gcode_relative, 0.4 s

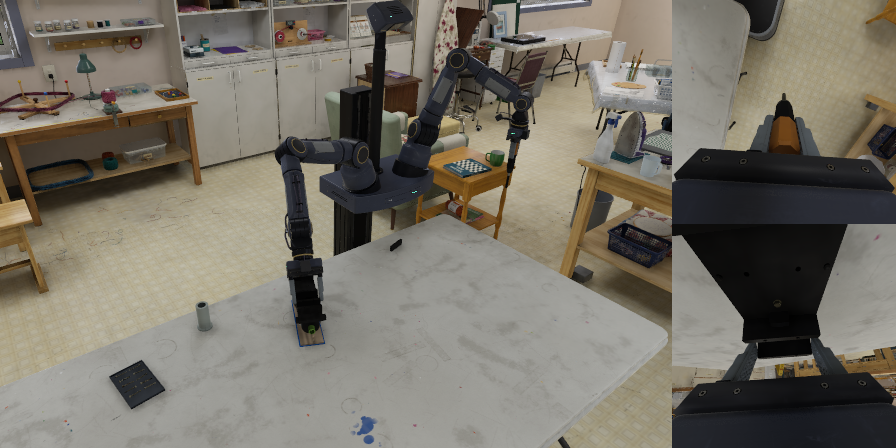R 503 -714 113, 63 -30 -72, 43 90 0, 73. L 402 398 303, -1 0 -100, -25 97 1, 28. Base. Camera 1536 -1383 1081, -69 52 -50, 60 80 1

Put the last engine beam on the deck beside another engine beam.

T1 G91 G1 X-0.7 Y-0.9 Z-2.4 A0.0 B0.0 C0.0 S59.5
T2 G91 G1 X0.0 Y0.0 Z0.0 A0.0 B0.0 C0.0 S0.0
